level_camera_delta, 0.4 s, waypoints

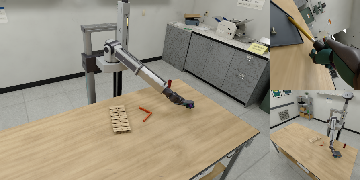R 591 1041 1308, 49 83 -28, 86 -39 33, 0, tips 36 66 102, 19 32 73, 5 29 74, -8 26 68, -20 28 67. Base. Camera 1815, 4 55 84, 100 -6 0

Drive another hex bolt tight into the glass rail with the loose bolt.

R500499503500500500500t498502498i500499495m500500500r500499496l503501486 B500501500
